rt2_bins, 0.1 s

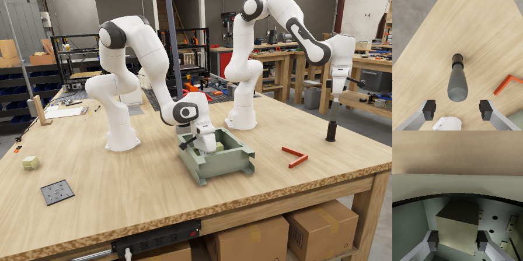R 453 -21 51, 30 1 -95, -95 -3 -30, 51. L 431 667 230, 0 0 -100, 70 -71 0, 62. Camera 1413 -333 582, -89 26 -37, 30 95 -5

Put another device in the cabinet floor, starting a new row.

0 128 128 128 128 128 128 107 128 128 128 128 128 128 56
